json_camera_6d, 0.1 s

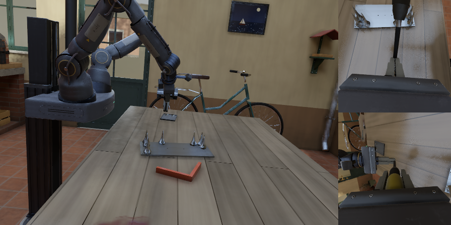R -9 -81 1219, -6 53 84, 8 85 -53, 35. L -18 -18 1338, -9 91 -40, -99 -10 0, 2. Base. Camera 415, 9 -97 -23
{"right": {"position": [-0.009, -0.081, 1.219], "rotation": [0.995, -0.039, 0.092, 0.081, 0.846, -0.527], "gripper": 0.035}, "left": {"position": [-0.018, -0.018, 1.338], "rotation": [0.046, -0.398, -0.916, -0.995, -0.104, -0.005], "gripper": 0.002}, "base": [0.000, 0.000, 0.000]}

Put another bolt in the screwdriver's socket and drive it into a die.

{"right": {"position": [-0.010, -0.081, 1.216], "rotation": [0.995, -0.037, 0.089, 0.079, 0.850, -0.521], "gripper": 0.000}, "left": {"position": [-0.018, -0.019, 1.334], "rotation": [0.045, -0.406, -0.913, -0.995, -0.103, -0.003], "gripper": 0.000}, "base": [0.000, 0.000, 0.000]}
